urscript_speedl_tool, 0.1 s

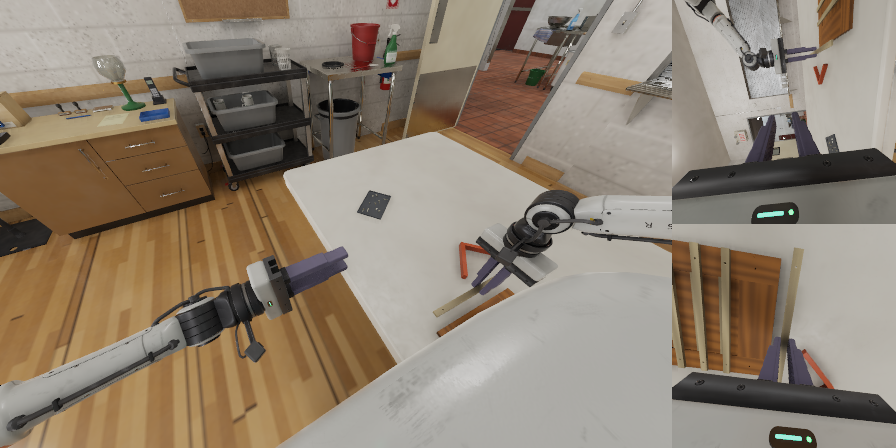R 371 521 284, 0 100 0, -44 0 90, 13. L 8 376 263, 88 1 47, 0 100 -1, 30. Base. Head -28 46. Camera 593, 0 72 70, 100 0 0

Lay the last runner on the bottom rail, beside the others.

speedl(in_tool([0.000, 0.000, 0.000, 0.00, 0.00, 0.00]), a=5) # right
rq_move(255) # right
speedl(in_tool([0.000, 0.000, 0.000, 0.00, 0.00, 0.00]), a=5) # left
rq_move(195) # left
set_base([-0.187, 0.000, 0.01])
set_head([0.00, 0.00])
